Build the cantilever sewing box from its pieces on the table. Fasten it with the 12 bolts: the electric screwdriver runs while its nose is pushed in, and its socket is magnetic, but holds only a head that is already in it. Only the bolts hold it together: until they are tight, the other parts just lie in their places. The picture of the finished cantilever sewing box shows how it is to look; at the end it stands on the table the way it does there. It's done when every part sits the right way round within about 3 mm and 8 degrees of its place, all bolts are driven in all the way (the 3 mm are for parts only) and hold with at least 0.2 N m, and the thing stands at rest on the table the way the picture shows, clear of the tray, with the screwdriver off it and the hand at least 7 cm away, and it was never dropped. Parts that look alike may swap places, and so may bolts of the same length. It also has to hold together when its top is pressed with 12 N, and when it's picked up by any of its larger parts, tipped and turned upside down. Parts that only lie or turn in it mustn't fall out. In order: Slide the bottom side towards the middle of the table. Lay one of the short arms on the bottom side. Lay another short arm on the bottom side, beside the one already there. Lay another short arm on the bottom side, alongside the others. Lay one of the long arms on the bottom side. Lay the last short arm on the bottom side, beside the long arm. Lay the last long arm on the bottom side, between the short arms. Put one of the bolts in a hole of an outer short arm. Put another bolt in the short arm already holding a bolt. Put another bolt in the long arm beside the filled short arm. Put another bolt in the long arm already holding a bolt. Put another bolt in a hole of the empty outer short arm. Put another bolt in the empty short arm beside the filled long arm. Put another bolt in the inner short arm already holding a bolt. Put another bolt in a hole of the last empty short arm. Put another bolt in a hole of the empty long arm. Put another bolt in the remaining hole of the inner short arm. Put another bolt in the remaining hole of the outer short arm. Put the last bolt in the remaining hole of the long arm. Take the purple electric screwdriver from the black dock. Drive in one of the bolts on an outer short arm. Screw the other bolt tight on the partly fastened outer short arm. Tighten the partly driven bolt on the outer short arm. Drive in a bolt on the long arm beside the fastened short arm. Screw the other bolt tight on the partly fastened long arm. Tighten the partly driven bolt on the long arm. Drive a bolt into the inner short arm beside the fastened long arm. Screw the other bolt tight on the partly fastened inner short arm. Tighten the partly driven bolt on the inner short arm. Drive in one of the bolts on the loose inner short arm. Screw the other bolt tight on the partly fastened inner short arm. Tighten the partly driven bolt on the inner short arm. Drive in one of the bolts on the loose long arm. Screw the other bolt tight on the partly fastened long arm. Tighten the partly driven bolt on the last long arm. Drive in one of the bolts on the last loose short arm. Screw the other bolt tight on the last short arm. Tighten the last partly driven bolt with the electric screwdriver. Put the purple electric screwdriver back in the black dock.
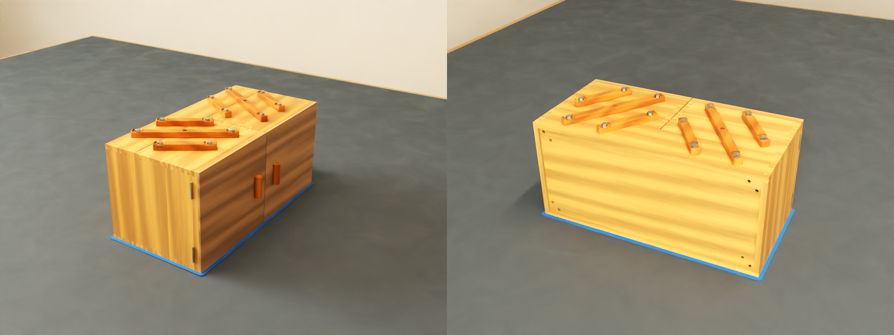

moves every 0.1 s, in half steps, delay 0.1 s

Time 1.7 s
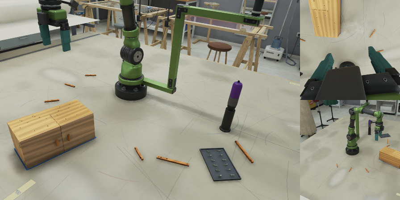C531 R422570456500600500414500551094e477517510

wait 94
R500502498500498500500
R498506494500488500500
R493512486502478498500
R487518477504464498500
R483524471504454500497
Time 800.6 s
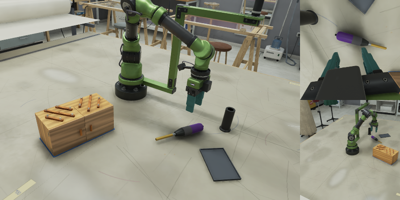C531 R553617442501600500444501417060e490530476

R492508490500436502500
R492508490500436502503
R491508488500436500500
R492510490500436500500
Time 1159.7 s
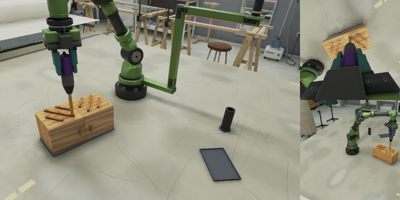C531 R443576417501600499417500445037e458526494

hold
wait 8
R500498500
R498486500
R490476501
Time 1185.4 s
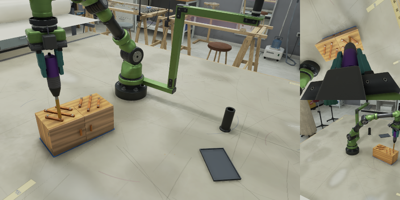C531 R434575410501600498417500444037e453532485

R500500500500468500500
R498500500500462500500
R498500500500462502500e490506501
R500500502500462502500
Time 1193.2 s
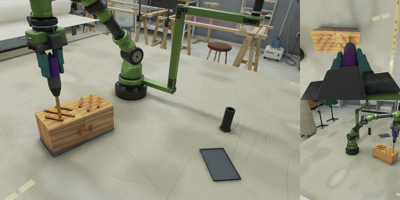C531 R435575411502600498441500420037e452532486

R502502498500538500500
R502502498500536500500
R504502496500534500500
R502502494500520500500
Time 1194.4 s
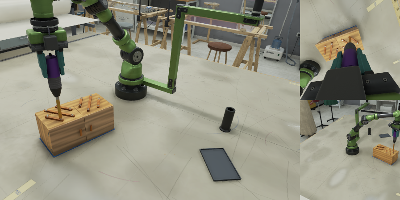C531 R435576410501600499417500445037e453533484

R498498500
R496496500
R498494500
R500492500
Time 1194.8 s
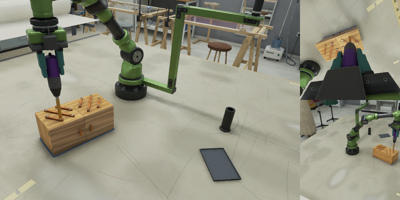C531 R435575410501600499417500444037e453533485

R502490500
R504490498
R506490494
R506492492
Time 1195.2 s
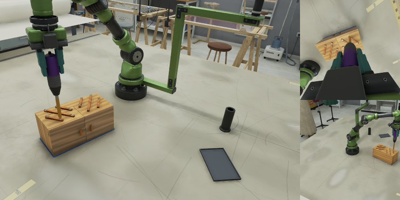C531 R435574410501600498417500444037e453533484

R503494490
R504496492
hold
hold
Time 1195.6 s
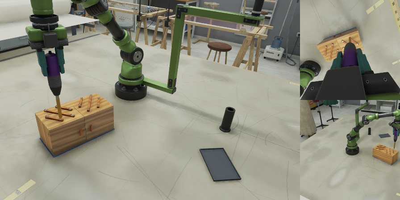C531 R436573408501600498417500444037e454534482

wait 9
R498498502
R493500510
R491504516
R495504514
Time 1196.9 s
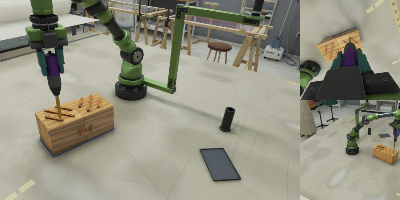C531 R435573409501600498417500444037e454533483

R498504506
R500502502
hold
R500500500
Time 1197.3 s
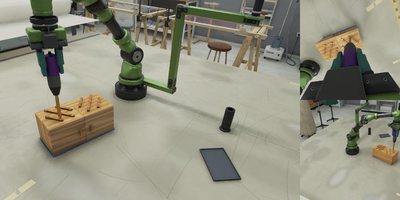C531 R434575410501600498417500444037e453532485

hold
R500500500
R500500500
R500500500
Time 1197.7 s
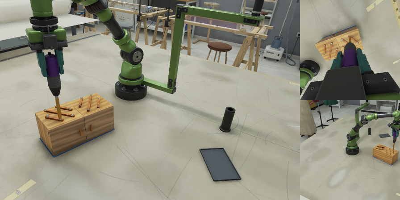C531 R434575410501600498417500444037e453532485

R500500500500496500500
R500500500500482500500
R500500500500468500500
R500500502500462500500
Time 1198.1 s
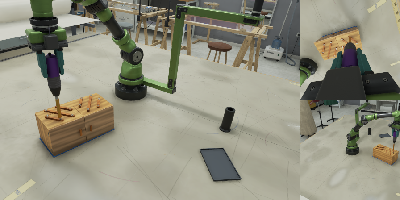C531 R435575410501600498422500437037e453532485

R500500502500462500500
R502500502500462500500
R502500500500460500500
R502500500500460500500
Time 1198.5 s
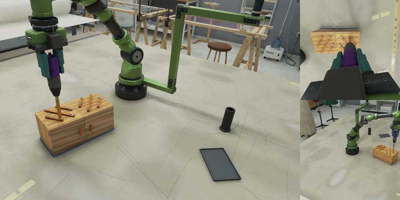C531 R435575411501600498443499418037e452532486

R500500500500464500500
R500502500500472500500
R500502500500486500500
R500500500500510500500e494504500
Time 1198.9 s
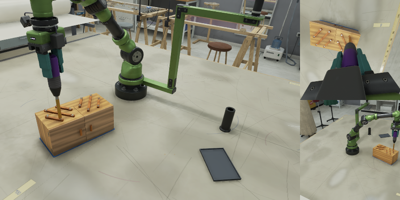C531 R435575411502600499464499407037e452533485

R500500500500528500500
R500500500500538500500
R500500498500540500500
R500500498500540500500
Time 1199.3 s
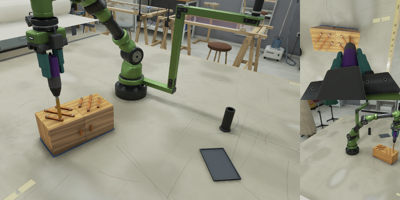C531 R435575411501600498446499416037e452533486

R500500498500538500500
R500500498500538500500
R500500498500538500500
R502500498500536500500
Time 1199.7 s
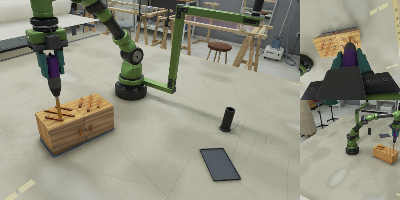C531 R435575410501600499424500435037e453533485

R502500498500528500500
R502500498498508500500
R502500498498494498500
hold
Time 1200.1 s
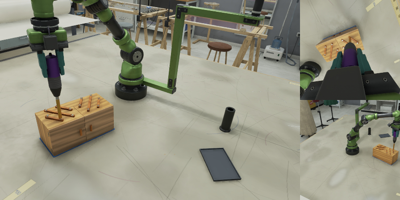C531 R435575410501600498416499446037e453532485

hold
hold
hold
hold
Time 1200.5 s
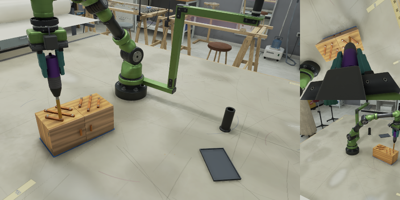C531 R435575410501600498417500444037e453532485

hold
R500498500
R500496500
R498494500500500500500
R498492500
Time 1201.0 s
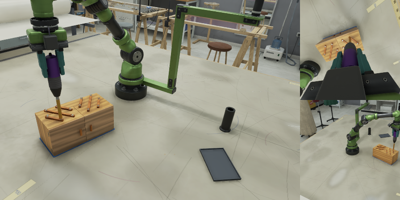C531 R435575410501600498417500444037e453532485

R500490500
R502490498
R504490496
R506492494
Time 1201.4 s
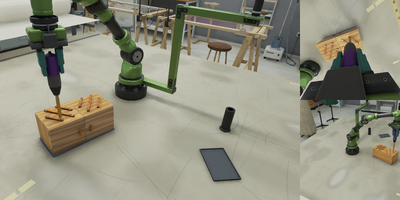C531 R435574410501600498417500444037e454533484

R506494492
R508496492
R506496494
hold
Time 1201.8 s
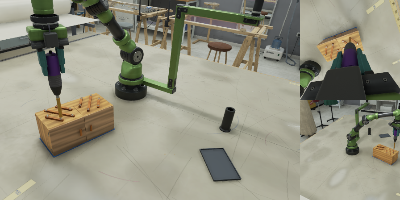C531 R436573408501600498417500444037e454533482

hold
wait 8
R498498502
R493500512
R487502521
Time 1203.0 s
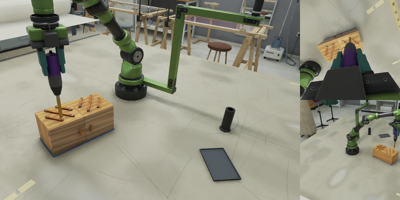C531 R436573408501600498417500444037e454533482

R491504516
R496506506
R500504500
R498502500
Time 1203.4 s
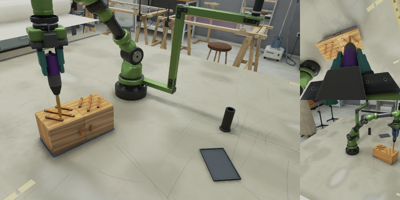C531 R435574411501600498417500444037e454532485

R498502500
R500502500
hold
R500500500
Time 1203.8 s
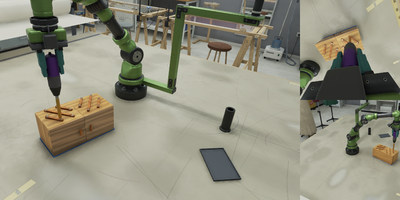C531 R435575411501600498417500444037e453532485

hold
R500500500500498500500
R500498500500484500500
R500500502500470500500
R500500502500462500500
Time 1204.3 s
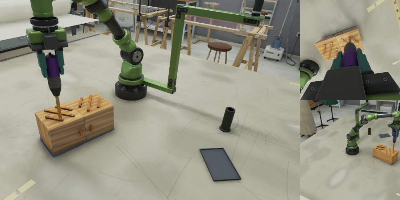C531 R435575410501600498420500440037e453532485

R500500502500462500500e490504501
R500500502500462500500
R500500502500460500500
R500498500502460500500
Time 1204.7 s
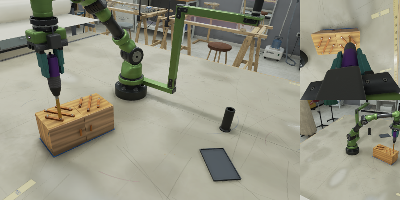C531 R435575411502600498439499421037e452533486

R500498500502464500500
R502498502500470500500
R502500502500480500500
R500500500500504500500
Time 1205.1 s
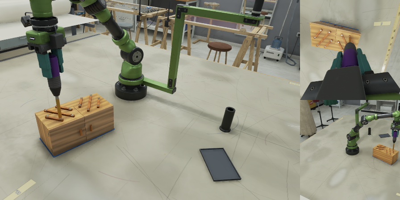C531 R435575411502600499462500407037e452533486

R500500498500528500500
R500500498500538500500
R502500500500538500500
R500500500500538500500
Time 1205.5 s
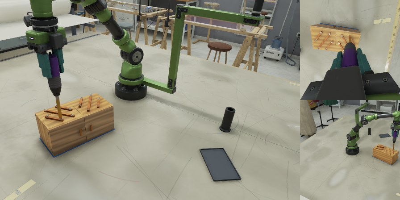C531 R435575411502600499450500413037e452533485

R500500498500540500500
R500500498500540500500
R502500498500538500500
R500500496500536500500
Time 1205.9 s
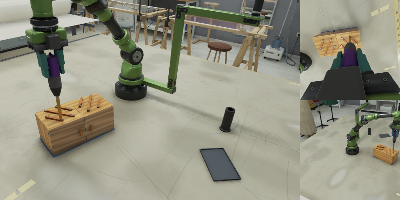C531 R435575411502600499427500431037e453532485

R500500496500530500500e496502500
R502500498498512500500
R502500498500496500500
R502500498
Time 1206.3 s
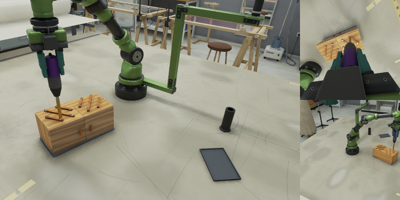C531 R435576410501600498415500447037e453532485

hold
hold
hold
hold
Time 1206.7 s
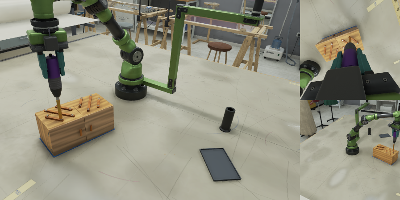C531 R435576410501600499417500445037e453533485

hold
hold
R500496502
R500494502
R500492502
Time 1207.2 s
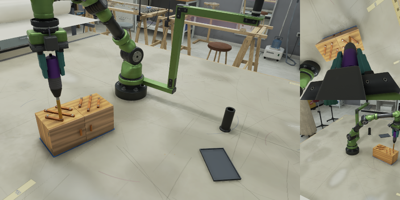C531 R435576410501600499417500444037e453533485

R502488500498500500500
R502486498
R502488494
R503490490
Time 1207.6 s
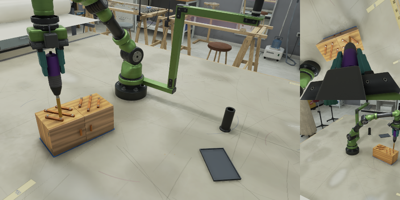C531 R435574410501600498417500444037e453532485

R505492490
R508494492
hold
R502498498
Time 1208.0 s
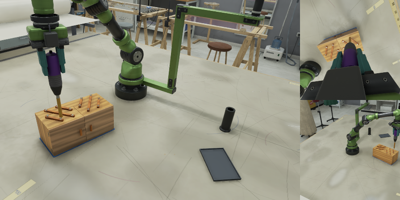C531 R437573408501600498417500444037e454533483

hold
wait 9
R494500508
R489504519
R491504516
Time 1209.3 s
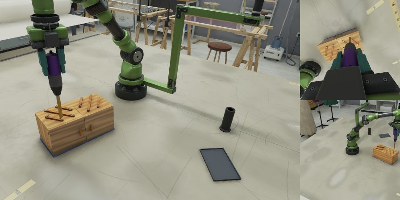C531 R436573408501600498417499444037e454533483

R496504508
R500504502
R498504502
hold
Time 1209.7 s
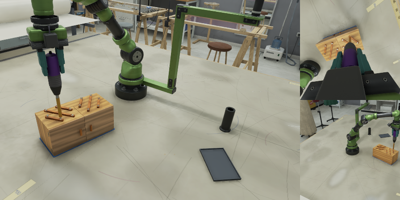C531 R435575411501600498417499444037e453532486

hold
R502498500
hold
hold
R500500500500498500500
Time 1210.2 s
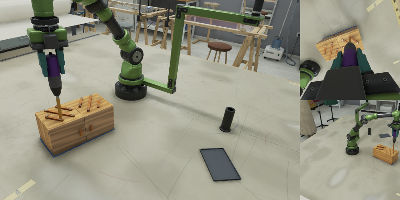C531 R435575411501600498417500444037e453532486

R500500500500486500500
R500500500500472500500
R500500500500464500500
R500498502500462500500
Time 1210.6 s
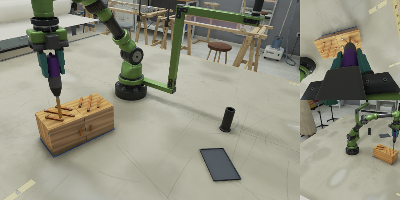C531 R435575411501600498425499434037e453532486

R500498502500462500500
R500498502500462500500
R498498502500462500500
R498498502500462500500
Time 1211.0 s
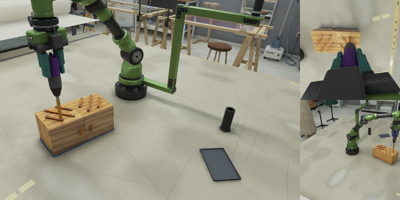C531 R435576411502600498447499415037e452532486

R498500500502468500500
R498500500502476502500
R500500500500498502500
R500500502500524500500
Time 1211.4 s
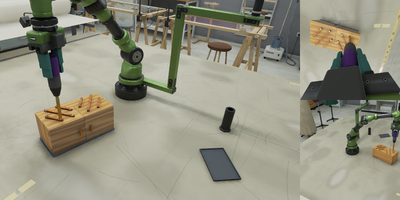C531 R435576411502600499466499406037e452533486

R500498502502538500500e498500502
R500498500502540500500
R500500500502538502500
R500500500500538500500
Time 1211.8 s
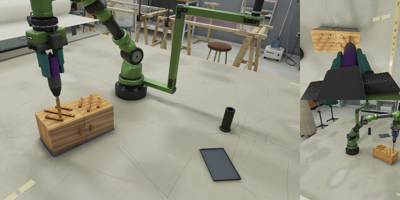C531 R435576411502600498439500420037e452533486

R500500500500540500500
R500500498502540500500
R502496498502536502500
R502496498500532502500
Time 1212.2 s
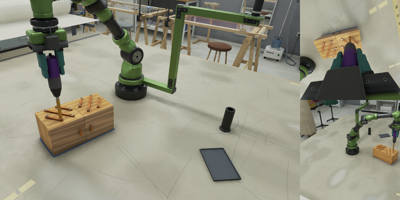C531 R435576411502600498421500438037e452532486

R504496498500516500500
R504496498500498500500
R502496500500492500500
R502496500
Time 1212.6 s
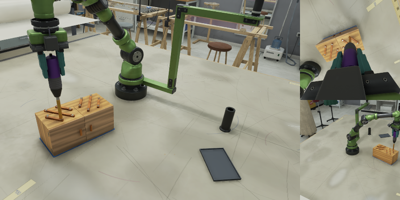C531 R435576410501600498416500445037e453532485

hold
hold
hold
hold
hold
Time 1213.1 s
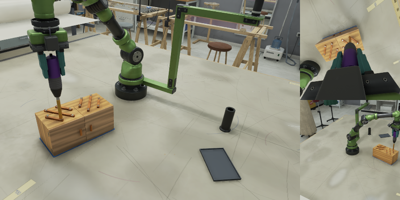C531 R435576410501600499417500444037e453532485

R500496502
hold
R500492502
R500488500
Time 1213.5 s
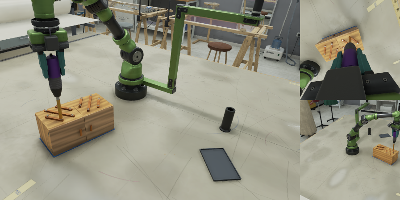C531 R435576410501600498417500444037e453532485

R500486498
R502490496
R504490494
R504492494
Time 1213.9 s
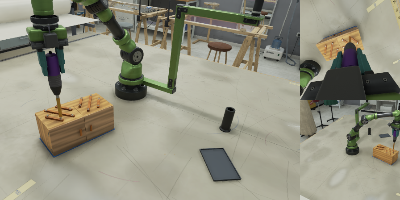C531 R436574410501600498417500444037e454532484

R506494494
R506496494
hold
hold
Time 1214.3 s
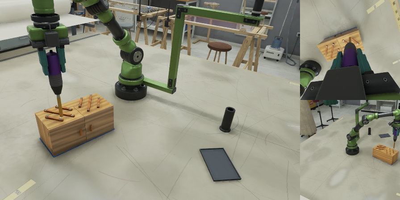C531 R437573408501600498417500444037e454533483

hold
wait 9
R494500508
R489504515
R491506510
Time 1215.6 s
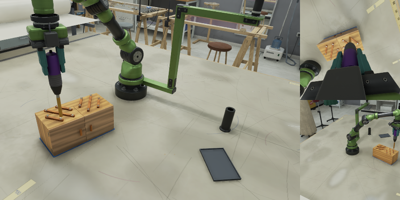C531 R436573409501600498417500444037e454533483

R496506502
R500504500
R500504500
hold
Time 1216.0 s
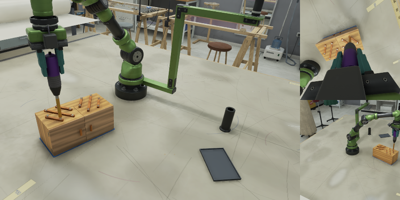C531 R435575410501600498417500444037e453532485

hold
R500498502
R498498502
R498500500
R500500500500498500500
